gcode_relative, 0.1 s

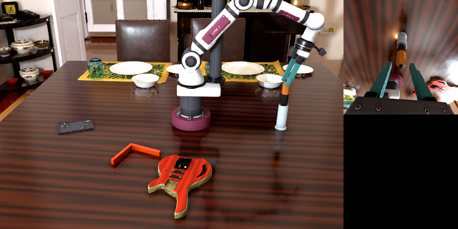R 39 380 973, 0 -33 -95, 100 2 0, 46. Camera 1430 4 1467, -90 -6 -42, -6 100 -1

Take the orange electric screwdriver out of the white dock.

G91 G1 X-0.1 Y-0.5 Z-15.0
